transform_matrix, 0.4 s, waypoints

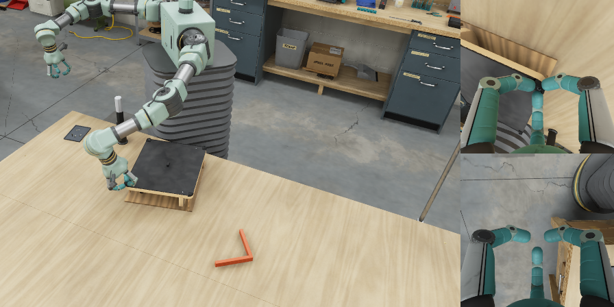R 587 -293 126, -14 -14 -98, -25 96 -10, 24, tips 0 -20 133, 18 10 133, -17 10 132. L 431 563 81, -36 -4 -93, 89 26 -36, 13, tips 0 16 132, 11 -6 132, -12 -7 132. Base. Camera 601 1750 1162, -35 -71 -61, -92 39 8
right matrix: -0.959 -0.247 -0.138 0.587 -0.228 0.964 -0.136 -0.293 0.167 -0.099 -0.981 0.126; gripper: 0.024; thumb: 0.000 -0.020 0.133; index: 0.018 0.010 0.133; middle: -0.017 0.010 0.132
left matrix: -0.259 0.894 -0.365 0.431 0.964 0.264 -0.038 0.563 0.063 -0.361 -0.930 0.081; gripper: 0.013; thumb: 0.000 0.016 0.132; index: 0.011 -0.006 0.132; middle: -0.012 -0.007 0.132
base: 0.000 0.000 0.000

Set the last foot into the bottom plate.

right matrix: -0.959 -0.247 -0.138 0.586 -0.228 0.964 -0.136 -0.293 0.167 -0.099 -0.981 0.126; middle: -0.018 0.010 0.133
left matrix: -0.257 0.892 -0.372 0.429 0.965 0.260 -0.045 0.563 0.057 -0.370 -0.927 0.079; gripper: 0.021; thumb: 0.000 0.020 0.132; index: 0.014 -0.008 0.132; middle: -0.016 -0.008 0.132
base: 0.000 0.000 -0.001
